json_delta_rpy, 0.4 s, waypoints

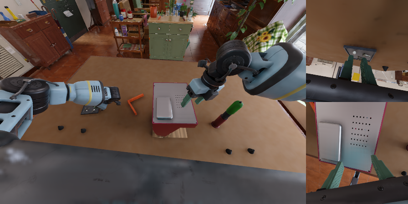R 435 -124 258, 1 21 -98, 43 -88 -19, 66. L 517 430 37, 1 76 -65, -100 1 0, 19. Base. Camera 158 8 604, 60 6 -79, 11 -99 0

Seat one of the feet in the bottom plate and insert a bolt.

{"right": {"position": {"x": -40.3, "y": -111.1, "z": -8.0}, "rotation": {"roll": 10.1, "pitch": -9.0, "yaw": 17.6}, "grip": 0.49}, "left": {"position": {"x": -0.3, "y": 3.0, "z": -3.0}, "rotation": {"roll": 0.0, "pitch": -0.1, "yaw": 0.0}}, "base": {"forward": 0.0, "left": -0.1, "turn_left": 0.0}}
